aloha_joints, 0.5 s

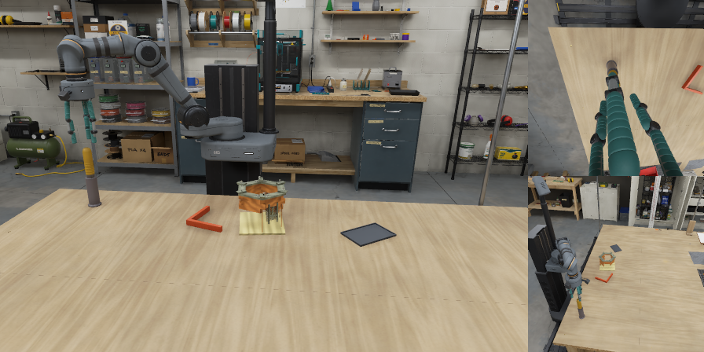R joints 45 12 27 69 -32 103 48, 384 -443 256, 0 0 -100, -68 74 0, 60. Torso joints 679. Base. Camera 1675 315 595, -94 -9 -33, -10 100 0
[0.785, 0.213, 0.464, 1.200, -0.558, 1.789, 0.845, 0.47, 0.679, 0.000, 0.000, 0.000]

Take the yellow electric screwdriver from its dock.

[0.759, 0.253, 0.471, 1.305, -0.492, 1.638, 0.897, 0.47, 0.679, 0.000, 0.000, 0.000]
